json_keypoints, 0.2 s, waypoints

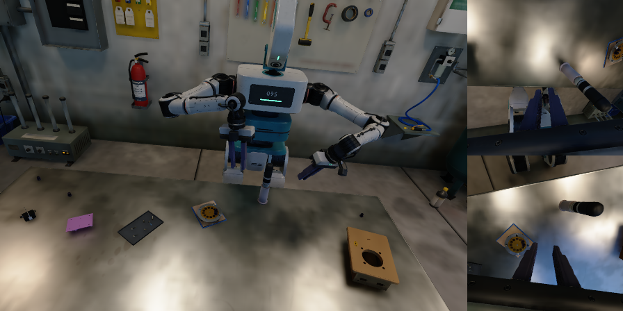R 449 -130 235, 15 14 -98, 34 92 18, 34. L 400 159 171, -30 -40 -87, 41 -88 26, 15. Base. Camera 1304 -185 855, -83 3 -56, -3 100 9
{"right": {"points": [430.4, -146.7, 352.6, 439.7, -154.9, 230.3, 457.9, -105.1, 240.2]}, "left": {"points": [436.3, 206.0, 275.3, 407.4, 143.2, 175.7, 393.2, 173.8, 166.6]}, "base": [0.0, 0.0, 0.000]}

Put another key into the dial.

{"right": {"points": [416.1, -121.1, 394.4, 425.4, -128.3, 271.9, 443.4, -78.5, 282.2]}, "left": {"points": [447.8, 180.5, 300.2, 406.4, 114.2, 208.6, 395.9, 130.5, 203.6]}, "base": [-0.2, 0.0, 0.000]}
